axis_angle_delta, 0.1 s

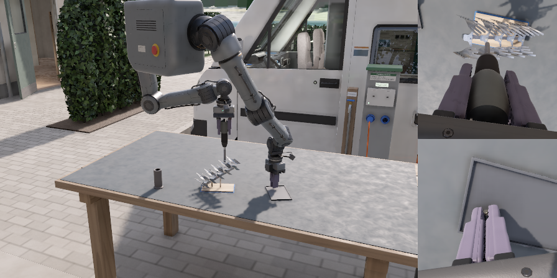R 439 -219 26, 0 0 -100, -24 -97 0, 6. L 276 -44 289, 1 -1 -100, -67 74 -1, 37. Base. Camera -932 -1284 820, 63 71 -31, 74 -67 -1

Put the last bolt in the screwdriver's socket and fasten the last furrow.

right position: 0.2 -0.3 -0.6; rotation: 0.00 0.00 -1.00 8.0; gripper: 0.0
left position: -0.6 1.7 0.9; rotation: -0.66 -0.57 0.49 3.1; gripper: 0.0
base: 0.0 0.0 0.0
